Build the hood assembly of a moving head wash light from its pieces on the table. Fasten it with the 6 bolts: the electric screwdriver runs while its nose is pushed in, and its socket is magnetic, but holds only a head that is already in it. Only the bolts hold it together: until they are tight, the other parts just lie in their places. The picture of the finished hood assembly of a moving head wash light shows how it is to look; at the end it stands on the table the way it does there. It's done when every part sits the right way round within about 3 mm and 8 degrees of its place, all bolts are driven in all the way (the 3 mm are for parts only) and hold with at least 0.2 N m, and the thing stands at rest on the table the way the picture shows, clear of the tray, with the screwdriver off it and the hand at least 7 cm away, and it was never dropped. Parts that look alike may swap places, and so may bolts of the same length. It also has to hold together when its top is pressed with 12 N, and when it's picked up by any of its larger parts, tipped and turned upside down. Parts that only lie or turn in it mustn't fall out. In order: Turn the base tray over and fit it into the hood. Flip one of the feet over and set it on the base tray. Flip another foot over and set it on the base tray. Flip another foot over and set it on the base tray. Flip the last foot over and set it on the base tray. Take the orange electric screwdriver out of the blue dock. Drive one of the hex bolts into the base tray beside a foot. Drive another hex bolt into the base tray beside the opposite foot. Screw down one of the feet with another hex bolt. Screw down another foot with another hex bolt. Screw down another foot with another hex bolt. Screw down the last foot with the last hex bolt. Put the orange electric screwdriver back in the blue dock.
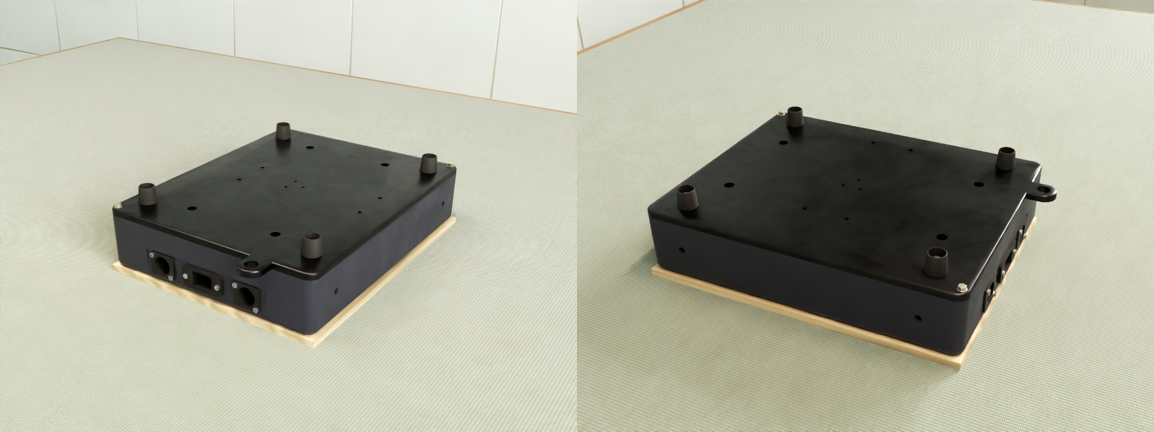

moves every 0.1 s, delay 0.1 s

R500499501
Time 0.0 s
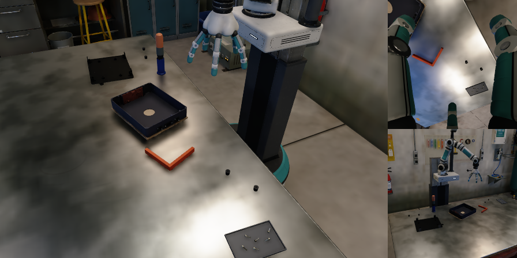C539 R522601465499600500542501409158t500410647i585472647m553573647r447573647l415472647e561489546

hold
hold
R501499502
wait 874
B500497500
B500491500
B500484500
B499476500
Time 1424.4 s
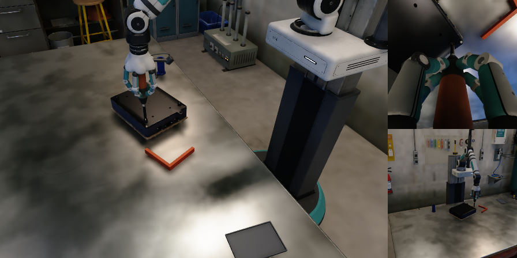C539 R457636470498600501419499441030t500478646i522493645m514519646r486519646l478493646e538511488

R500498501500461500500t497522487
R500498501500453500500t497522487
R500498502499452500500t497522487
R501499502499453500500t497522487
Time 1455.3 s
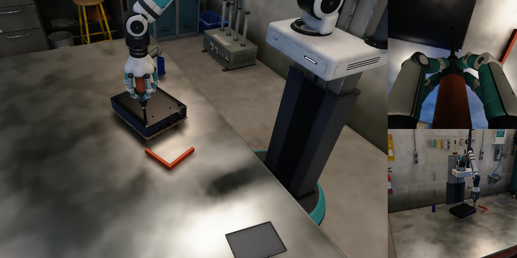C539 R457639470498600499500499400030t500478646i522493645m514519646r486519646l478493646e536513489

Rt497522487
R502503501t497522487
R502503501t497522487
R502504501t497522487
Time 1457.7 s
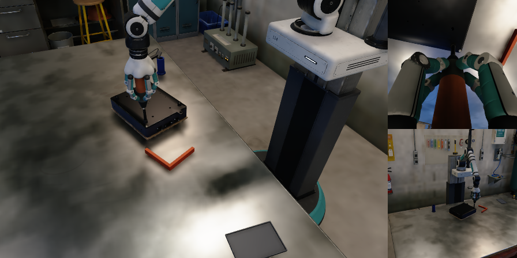C539 R457640470498600499500499400030t500478646i522493645m514519646r486519646l478493646e536514488

Rt497522487
R502504501t497522487
Rt497522487
R502505501t497522487
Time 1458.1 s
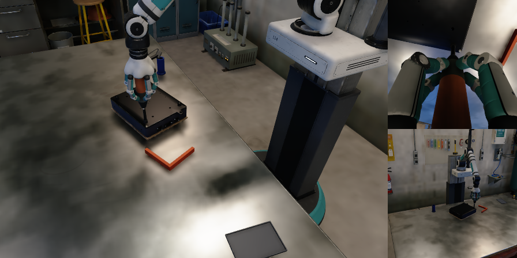C539 R457640471498600499500499400030t500478646i522493645m514519646r486519646l478493646e535514488

Rt497522487
R502504501t497522487i479508487l533513475
R502504500500501500500t498522487i479514487m474480481r514466474l535507474
Rt498522488i479516487m472482481r511465476l533504477
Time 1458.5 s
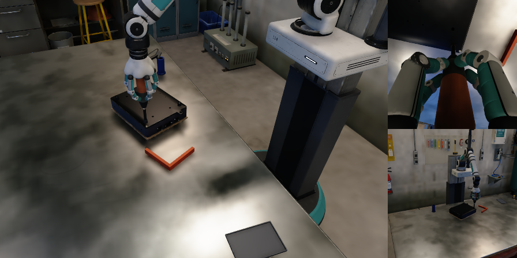C539 R457640471498600499501499400030t500478646i522488646m520516646r492521645l480498645e535514488

Rt498522488r511468479l530506480
R502504501t498522487i478512486
Rt498522488m477478481r515470478l530510479
Rt498522487i478509487m479477481
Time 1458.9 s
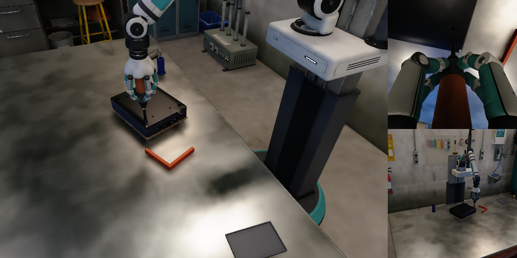C539 R457640470498600499500499400030t500478646i522494645m513520646r485518646l478492646e535514488

Rt498522487i479508488r518471477l531512478
Rt497522487m481477481l531513478
Rt497522487i479507488
Rt497522487
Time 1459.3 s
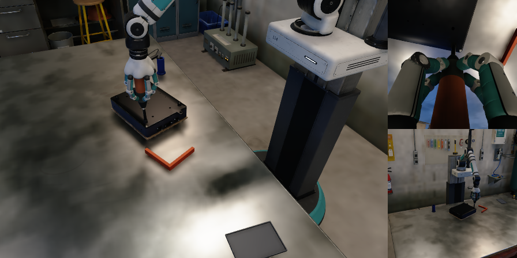C539 R457640470497600499500499400030t500478646i522494645m512520646r484518646l478492647e536514488

Rt497522488m481476481r519471477
Rt497522488
Rt497522488l531513478
Rt497522488
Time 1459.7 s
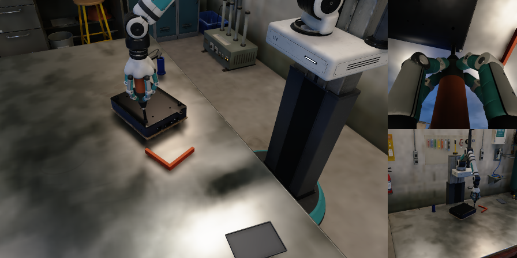C539 R457640470497600499500499400030t500478646i522494645m513520646r485518646l478492647e536514488

Rt497522488
Rt497522488r519471477
Rt497522488i479506489
Rt497522488l531513478
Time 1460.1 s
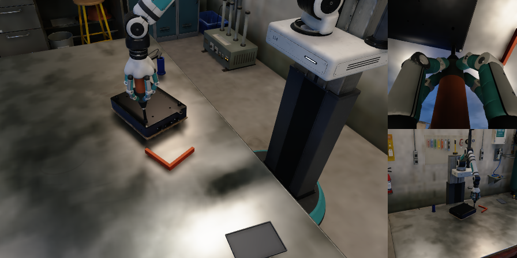C539 R457640470497600499500499400030t500478646i522494645m513520646r485519646l478493647e536514488

Rt497522487i479507488m481476481
Rt497522488
Rt497522488
Rt497522488
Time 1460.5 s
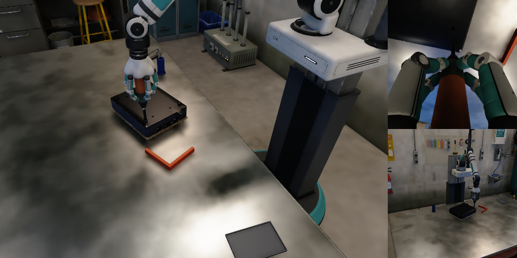C539 R457640470497600499500499400030t500478646i522493645m513519646r485519646l478493646e536514488

Rt497522488r519471477
Rt497522488
Rt497522488
Rt497522488
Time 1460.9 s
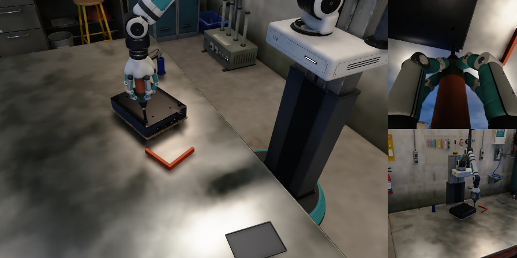C539 R457640470497600499500499400030t500478646i522493645m514519646r486519646l478493646e536514488

Rt497522488
Rt497522488
Rt497522487
Rt497522487
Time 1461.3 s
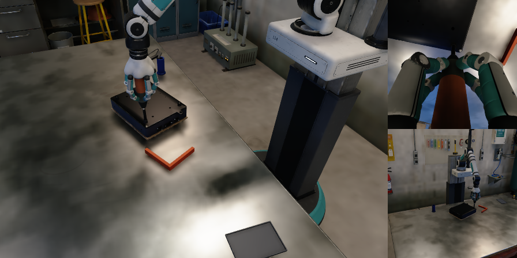C539 R457640470497600499500499400030t500478646i522493645m514519646r486519646l478493646e536514488

Rt497522487
Rt497522487
Rt497522487
Rt497522487
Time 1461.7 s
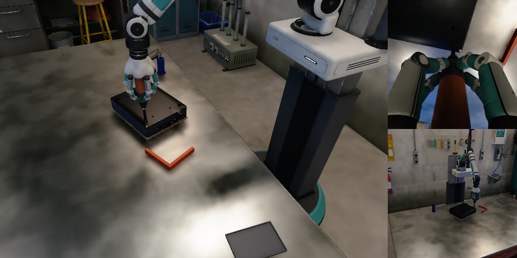C539 R457640470497600499500499400030t500478646i522493645m514519646r486519646l478493646e536514488

Rt497522487
Rt497522487r520471476
Rt497522487
Rt497522487l531513477
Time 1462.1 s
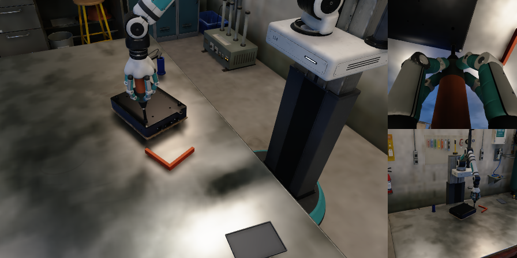C539 R457640470497600499500499400030t500478646i522493645m514519646r486519646l478493646e536514488

Rt497522487
Rt497522488m480477482l531512478
Rt497522488
Rt497522488
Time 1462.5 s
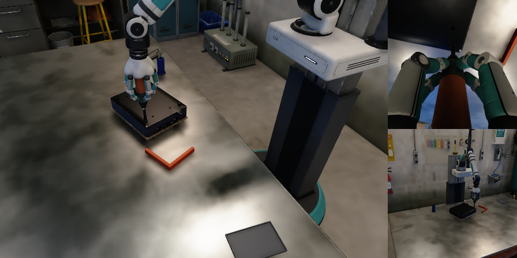C539 R457640470498600499500499400030t500478646i522493645m514519646r486519646l478494646e535514488

Rt497522487
Rt497522487m479477481
Rt497522487
Rt497522487
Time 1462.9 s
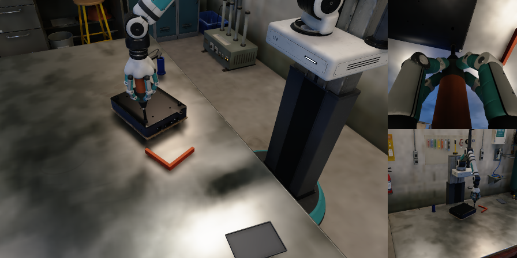C539 R457640470498600499500499400030t500478646i522493645m514519646r486519646l478494646e535514488

Rt497522487
R502503501t497522487
R503501501t497522487
R503498501t497522487
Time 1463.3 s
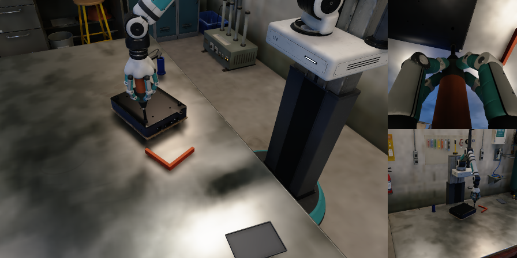C539 R457640470498600499500499400030t500478646i522493645m514519646r486519646l478494646e536514488

R502495501t497522487
R502494500t497522487l531511478
R502493500t497522487l532511477
R501488501t497522488
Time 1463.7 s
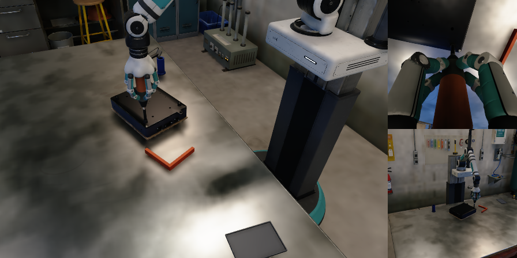C539 R457639470498600499500499400030t500478646i522493645m514519646r486519646l478494646e536513489

R501482501t497522488
R501482501t497522488
R500485501t497522487
R501488502t497522487
